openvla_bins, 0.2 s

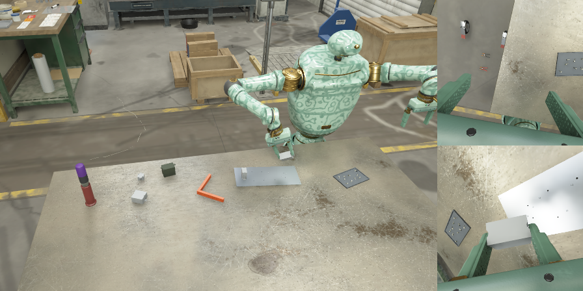R 312 40 1551, 41 81 41, -89 26 38, 53. L 900 -104 1521, -1 80 59, -98 11 -17, 110. Base. Camera 1090, 1 -80 -59

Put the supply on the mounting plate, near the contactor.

121 131 129 118 108 112 91 128 128 128 128 128 128 255 128 128 128
